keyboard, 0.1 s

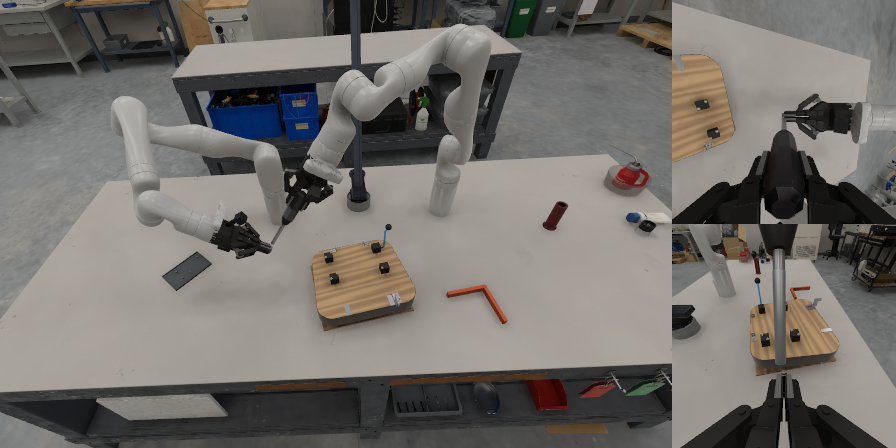R -251 719 633, 83 56 2, 2 1 -100, 2. L -125 548 640, -52 86 -3, -86 -52 -2, 30. Camera 929, -3 71 71, 100 5 0

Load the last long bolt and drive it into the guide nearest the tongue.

R> x2 L> x11
